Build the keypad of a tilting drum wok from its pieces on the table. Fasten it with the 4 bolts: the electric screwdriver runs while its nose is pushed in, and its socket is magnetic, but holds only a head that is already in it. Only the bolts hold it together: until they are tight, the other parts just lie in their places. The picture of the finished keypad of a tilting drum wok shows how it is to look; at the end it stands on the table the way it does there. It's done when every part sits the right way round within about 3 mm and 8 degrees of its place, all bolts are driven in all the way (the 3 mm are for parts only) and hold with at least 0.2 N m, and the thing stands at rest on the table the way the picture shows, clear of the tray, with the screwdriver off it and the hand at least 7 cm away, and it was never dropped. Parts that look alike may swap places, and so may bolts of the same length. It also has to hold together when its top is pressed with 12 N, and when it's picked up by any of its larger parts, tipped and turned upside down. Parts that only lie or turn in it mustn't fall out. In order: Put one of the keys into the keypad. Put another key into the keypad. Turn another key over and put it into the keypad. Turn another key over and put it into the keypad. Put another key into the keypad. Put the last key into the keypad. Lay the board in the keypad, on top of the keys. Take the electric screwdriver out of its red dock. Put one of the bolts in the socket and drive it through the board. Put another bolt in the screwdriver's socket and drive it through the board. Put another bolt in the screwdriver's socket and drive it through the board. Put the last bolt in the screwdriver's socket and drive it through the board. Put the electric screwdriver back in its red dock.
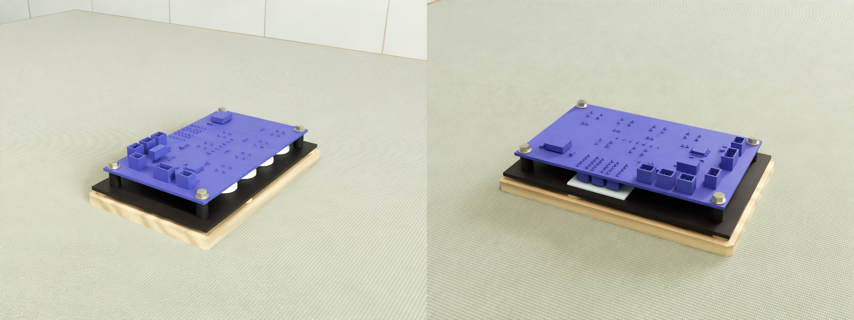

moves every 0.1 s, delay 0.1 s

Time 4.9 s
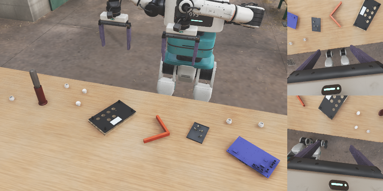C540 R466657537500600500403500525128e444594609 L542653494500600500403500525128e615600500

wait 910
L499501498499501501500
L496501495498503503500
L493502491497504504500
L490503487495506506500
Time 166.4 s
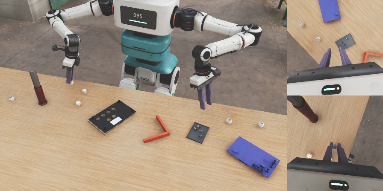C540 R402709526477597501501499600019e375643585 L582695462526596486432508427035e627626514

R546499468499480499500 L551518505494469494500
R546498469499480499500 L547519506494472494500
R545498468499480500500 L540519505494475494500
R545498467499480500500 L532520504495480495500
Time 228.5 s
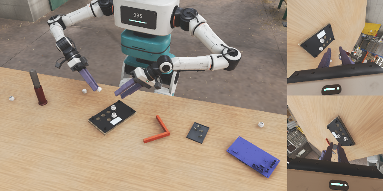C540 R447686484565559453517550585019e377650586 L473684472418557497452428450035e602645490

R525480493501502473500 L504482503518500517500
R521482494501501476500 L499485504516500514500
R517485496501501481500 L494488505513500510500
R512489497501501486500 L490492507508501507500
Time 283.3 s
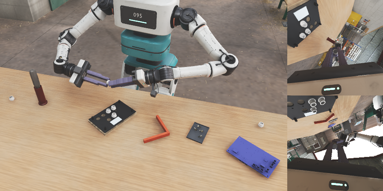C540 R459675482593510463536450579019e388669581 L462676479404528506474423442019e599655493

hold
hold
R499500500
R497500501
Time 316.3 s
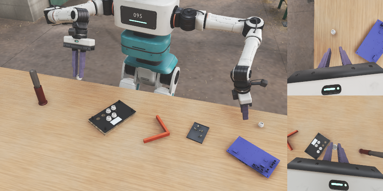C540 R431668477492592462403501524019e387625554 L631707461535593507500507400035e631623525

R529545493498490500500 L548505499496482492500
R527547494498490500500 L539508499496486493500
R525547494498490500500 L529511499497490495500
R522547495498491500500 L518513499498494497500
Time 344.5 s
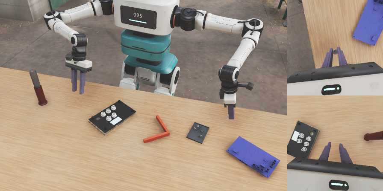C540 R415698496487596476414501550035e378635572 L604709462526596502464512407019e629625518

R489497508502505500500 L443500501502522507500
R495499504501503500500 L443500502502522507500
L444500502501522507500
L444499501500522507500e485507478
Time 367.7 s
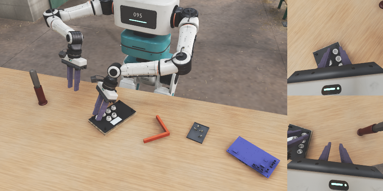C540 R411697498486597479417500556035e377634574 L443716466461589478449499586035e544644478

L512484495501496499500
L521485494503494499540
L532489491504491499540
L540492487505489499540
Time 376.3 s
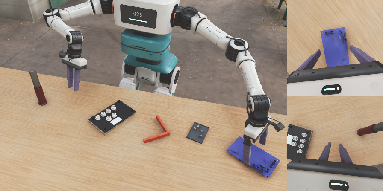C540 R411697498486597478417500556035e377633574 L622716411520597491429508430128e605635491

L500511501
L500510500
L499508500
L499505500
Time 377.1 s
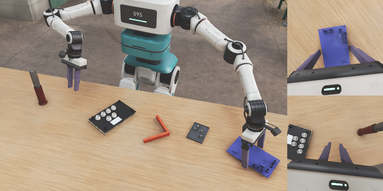C540 R411697498486597479417500556035e377633574 L622722411521597491429508430112e604637490

L501500500500500500490
L500500500500500500490
L500500500500500500490
hold
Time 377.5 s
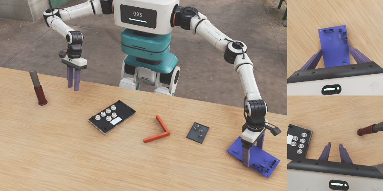C540 R411697498486597479417500556035e377633574 L622722411521597491429508430112e604637490

hold
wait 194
L500497500
L500493500
L500488500
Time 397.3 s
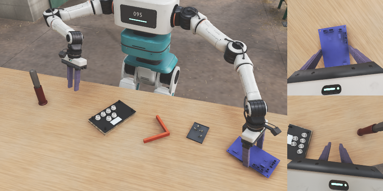C540 R411697498486597479417500556035e377633574 L622721411521597491429508430112e604637491

L499483501
L494479503500498500500
L488478505500496500500
L478481508500494501500
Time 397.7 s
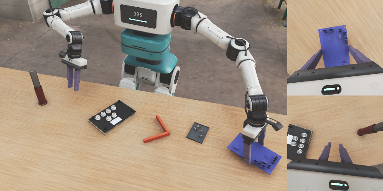C540 R411697498486597479417500556035e377633574 L620713412521597491431508428112e608633493

L470485512500491501500
L459490515500488501500
L452495518500487502500
L448498519500486502500
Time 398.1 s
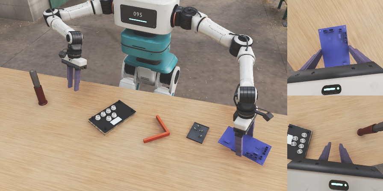C540 R411697498486597479417500556035e377633574 L605707418521597493442507419112e610631494

L447499520500485502500
L446500521500484502500
L446500521500484502500
L446499521500485501500
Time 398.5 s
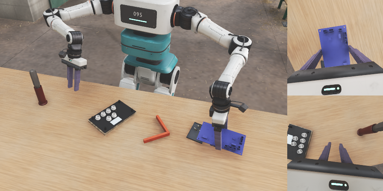C540 R411697498486597479417500556035e377633574 L585707426521598496460505409112e608632493

L446499521500485501500
L446499520499484501500
L446499520499484501500
L446498521500485501500
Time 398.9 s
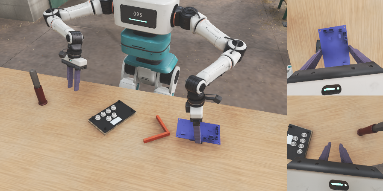C540 R411697498486597479417500556035e377633574 L558706436520598500486503401112e598636486

L447498521500485501500
L447498521500485501500
L447499521500484500500
L447499521500484500500
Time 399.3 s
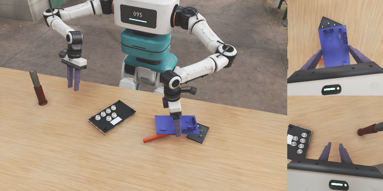C540 R411697498486597479417500556035e377633574 L537706444519598504506503400112e588638482

L448499520499485500500
L448499520499485500500
L447498521500485500500e458500493
L447498521500485500500
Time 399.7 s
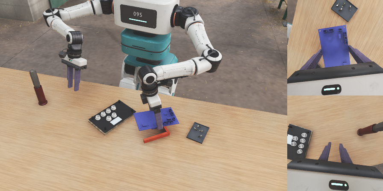C540 R411697498486597479417500556035e377633574 L511705455518598508532502405112e567641477

L447498520499485500500
L447499521500485500500
L447499521500485499500
L449500520499485499500
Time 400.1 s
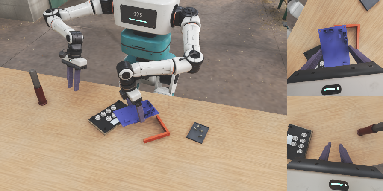C540 R411697498486597479417500556035e377633574 L488705464517598513553502415112e546641477

L452502519499486499500
L460506516500489500500
L468510512500492500500
L479513507499494500500
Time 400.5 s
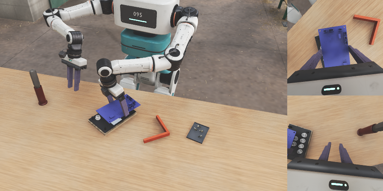C540 R411697498486597479417500556035e377633574 L468707472516597516569500427112e528642483

L488513504499496500500
L494510502
L498507501
L500504500
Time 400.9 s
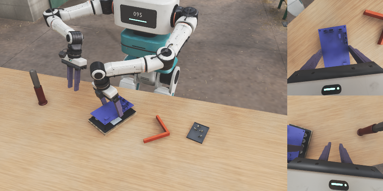C540 R411697498486597479417500556035e377633574 L463712474516598516572500431112e525643485

L500502499
hold
hold
hold
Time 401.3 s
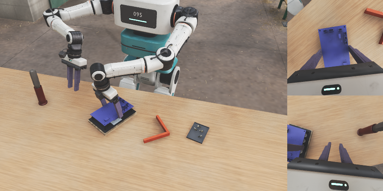C540 R411697498486597479417500556035e377634574 L463712473515598516572500431112e525644485

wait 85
L500503501
L500506501500500501500
L500506500
L500505500
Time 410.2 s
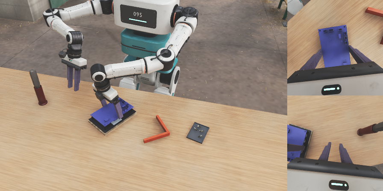C540 R411697498486597479417500556035e377634574 L463714474515598516572500431112e525645485

L500504500
L500503500
L500502500
hold
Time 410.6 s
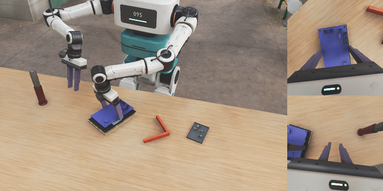C540 R411697498486597479417500556035e377633574 L463716474515598516572500431112e525645485

L500501500
hold
hold
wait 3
L500500501
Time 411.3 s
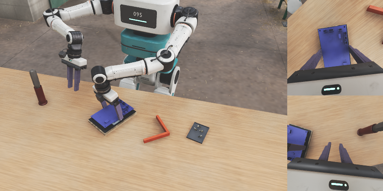C540 R411697498486597479417500556035e377634574 L463716474515598516572500431112e525645485

L499500501
L499500500
hold
L500501499
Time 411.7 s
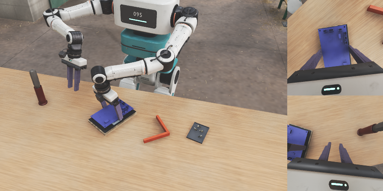C540 R411697498486597479417500556035e377634574 L463717474515598516572500431112e525645486

hold
L501501500
L501501500
hold
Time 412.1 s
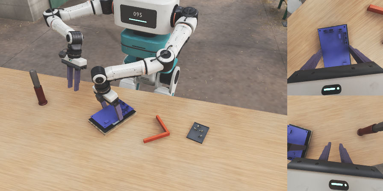C540 R411697498486597479417500556035e377634574 L463717474515598516572500431112e525646486

hold
L500500500
hold
Le500488497
hold
L500500500
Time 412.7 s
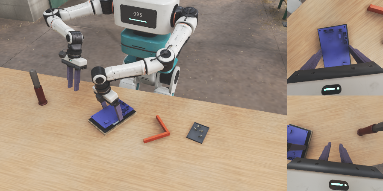C540 R411697498486597479417500556035e377633574 L463717473515598515572500431112e525643485

hold
hold
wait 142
L500500500501500500516
hold
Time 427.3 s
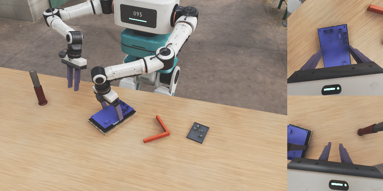C540 R411697498486597479417500556035e377633574 L463717474515598516572500431112e525643485

hold
hold
R498498500500500501523 L500499500
R494495500500502501500 L500496500
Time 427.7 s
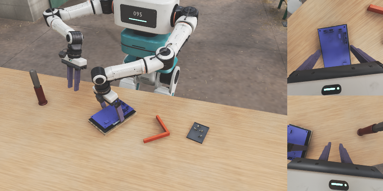C540 R411697498486597479417500556035e377633574 L463717474515598516572501431128e525643485

R489491500500505501500 L501491500499499500500
R482485501500508502500 L504486499499497500500
R475478501499510503500 L509484497499494499500
R467472500498513503500 L518485495498488499500
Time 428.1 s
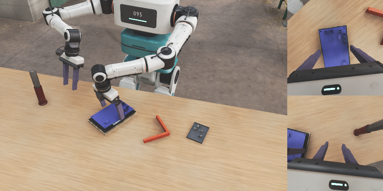C540 R405692499481596480423498563058e376630575 L464713473514598516574500433128e528640483

R461468501498516504500 L527487491497481498460
R459465501498517505500 L537491488496475498460
R457464501498517505500 L544496486495470497460
R456465502497517505500 L550500484494466497460
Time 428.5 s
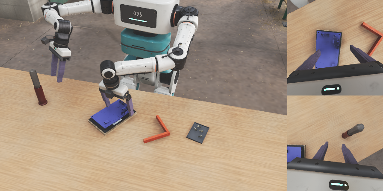C540 R390680499472594482437497578058e375626577 L475708470512598514589496455122e540640478

R458467502496517505500 L552502483494464497460
R460469501496516505500 L553502484495463497460
R464474500497514505500 L553502484495462498460
R471484501497512505500 L553502483495462498472
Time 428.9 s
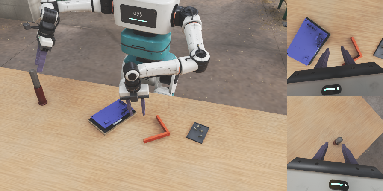C540 R371665499462591485459498591058e374621579 L498708462509599511599490508042e564640476

R478495501497509504500 L554502483495463498500
R485506501498506503500 L554501483495463499500
R491516500 L553502483496463499500
R497523500500501501500 L553502483497463499500
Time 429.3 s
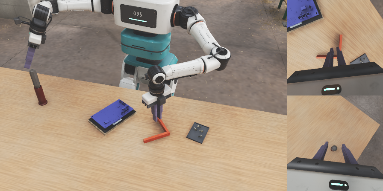C540 R361663500455589488473500596058e374621579 L524709454505600506574492567014e591639483

R499527501 L552501483496463500500
R500527500 L553500483496463500500
R500524500 L551502484497464501500
R501520500 L547504484497466501500
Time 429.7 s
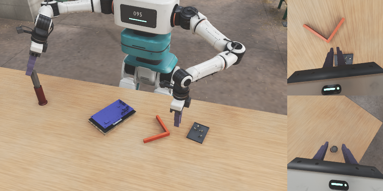C540 R360674500455588488474499597058e374625580 L547710446502600503526497597014e607636492

R501514500 L542507486498471500500
R500510500 L533511489498478500500
R500506499 L523513493498485501500
L513513495499491500500
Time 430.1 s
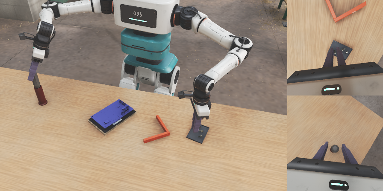C540 R360680500455588488474500597058e374627580 L564713440500600500486500599014e613635498

L506513497500495500500
L502510499
L500506500
hold
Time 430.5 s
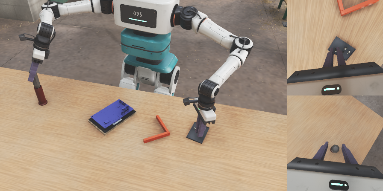C540 R361680499455588488474500597058e374627580 L567718439500600499479500598014e613636498

L500501500
hold
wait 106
R500502500 L500501500
R500509501 L500504501
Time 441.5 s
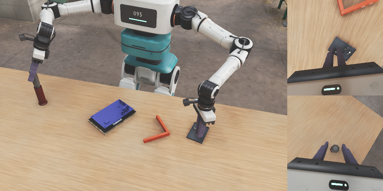C540 R361680499455588488474500597058e374627580 L567719439500600499479501598014e613636498

R499515501 L499507501500501500500
R499517500499500500500 L499508501
R499516500 L499508500
R500513500 L500506500501500500500
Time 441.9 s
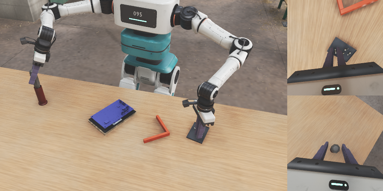C540 R360687500455588488474500597058e374629581 L566722440500600499480501598014e612637497

R500509500 L500505501
R500506500
R500503500500500499460 L501501500500500500486
R500501500500500499460
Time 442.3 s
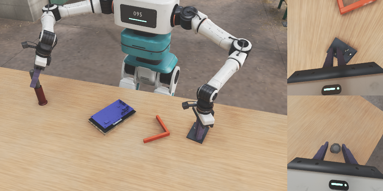C540 R360690500455588488474500597058e374630581 L566723440500600500480500598014e612638497

R500501500500500500460
R500500500 L500500500
R500500500500500500460
R500500500500500500470
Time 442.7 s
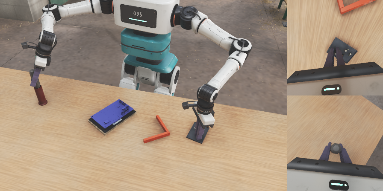C540 R360691500455588487474500597030e374630581 L566723440500600500480500598004e612638497

hold
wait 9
Re500506500 Le501510503
hold
hold
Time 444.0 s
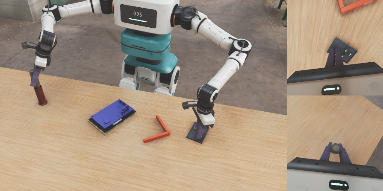C540 R360691500455589487474501597030e374632581 L566723440499600500480500598004e612641498

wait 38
R500499500
R500496500 L500497500
R501491500 L499493500
R501484500 L496488501500503501500
